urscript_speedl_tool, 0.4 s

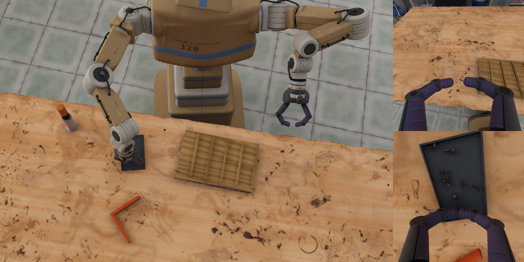R -228 1726 543, 0 100 0, 99 0 -15, 0, tips 0 -8 129, 0 6 130. L 384 1509 614, -3 67 -74, -100 0 4, 17, tips 0 17 130, 0 -16 130. Base. Camera 1742, 2 93 37, 100 -2 0

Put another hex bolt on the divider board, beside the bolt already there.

speedl(in_tool([0.005, 0.130, -0.040, -0.10, -0.15, -1.01]), a=5) # right
rq_move(255) # right
set_thumb([0.000, 0.000, 0.000]) # right
set_index([0.000, 0.000, 0.000]) # right
speedl(in_tool([0.000, 0.001, 0.000, 0.00, 0.00, 0.00]), a=5) # left
rq_move(221) # left
set_thumb([0.000, 0.000, 0.000]) # left
set_index([0.000, 0.000, 0.000]) # left
set_base([0.000, 0.000, 0.000])
